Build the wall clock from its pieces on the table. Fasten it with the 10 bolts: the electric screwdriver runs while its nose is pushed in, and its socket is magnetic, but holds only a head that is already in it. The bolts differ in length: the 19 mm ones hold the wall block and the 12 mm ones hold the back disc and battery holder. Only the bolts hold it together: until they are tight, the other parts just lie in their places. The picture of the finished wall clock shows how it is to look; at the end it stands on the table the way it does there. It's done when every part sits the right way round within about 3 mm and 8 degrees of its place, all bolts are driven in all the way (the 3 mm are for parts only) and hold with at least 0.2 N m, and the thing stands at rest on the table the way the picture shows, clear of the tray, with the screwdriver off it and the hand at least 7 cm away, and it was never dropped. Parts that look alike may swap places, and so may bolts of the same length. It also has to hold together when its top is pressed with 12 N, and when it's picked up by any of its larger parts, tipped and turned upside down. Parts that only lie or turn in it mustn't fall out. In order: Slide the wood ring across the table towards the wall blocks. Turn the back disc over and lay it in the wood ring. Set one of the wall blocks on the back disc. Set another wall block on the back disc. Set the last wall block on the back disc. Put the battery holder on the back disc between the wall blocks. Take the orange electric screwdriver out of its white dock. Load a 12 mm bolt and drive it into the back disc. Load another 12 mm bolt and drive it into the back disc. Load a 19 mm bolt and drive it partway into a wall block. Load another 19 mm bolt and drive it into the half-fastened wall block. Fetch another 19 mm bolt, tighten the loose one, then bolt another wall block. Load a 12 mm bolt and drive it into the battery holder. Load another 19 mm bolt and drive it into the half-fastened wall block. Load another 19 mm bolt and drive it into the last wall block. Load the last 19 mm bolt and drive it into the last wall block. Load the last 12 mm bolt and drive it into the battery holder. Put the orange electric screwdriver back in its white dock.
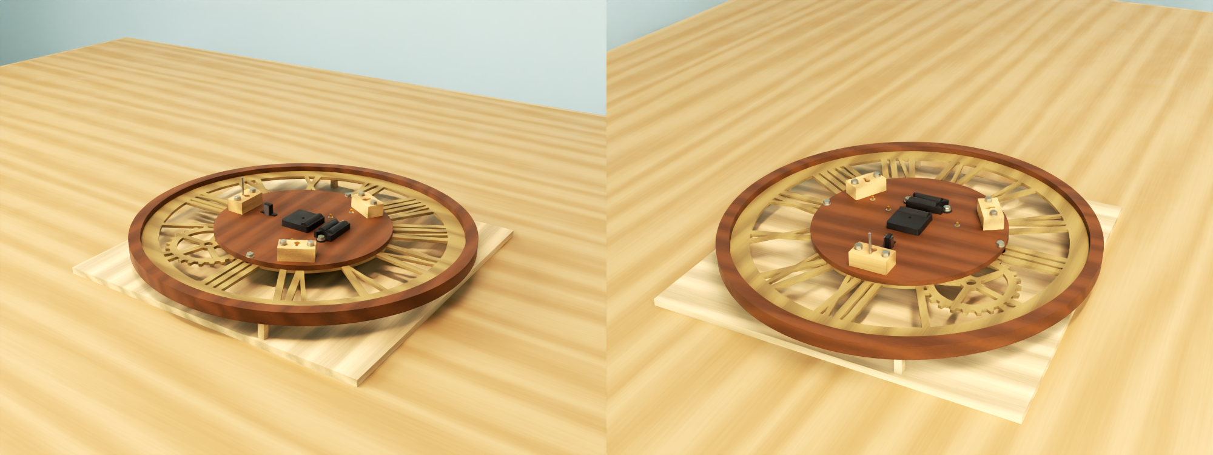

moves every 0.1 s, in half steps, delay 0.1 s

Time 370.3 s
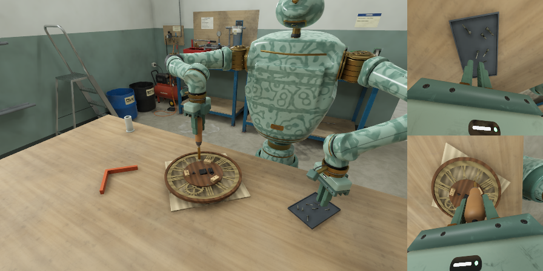C528 R490600440501600500559499581034e462545507 L594635379500600499485501599012e661553386

hold
hold
hold
hold
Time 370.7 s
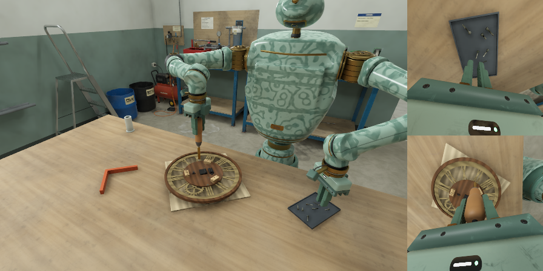C528 R490601440500600501559499581034e462545506 L594636379500600499485501599012e661553386

hold
R501498502 L501498502
hold
hold
